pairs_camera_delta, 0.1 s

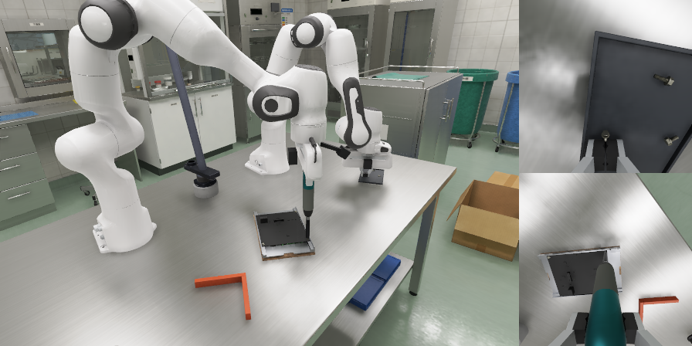R 130 11 834, 5 91 41, 2 41 -91, 31. L 456 4 1331, 5 91 41, 98 5 -21, 2. Camera 585, -5 -91 -41

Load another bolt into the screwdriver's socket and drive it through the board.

R: position x=+2 y=-1 z=+2 rotation rx=-0.1 ry=+0.0 rz=-0.1 grip=-31 | L: position x=+0 y=+0 z=+0 grip=-2
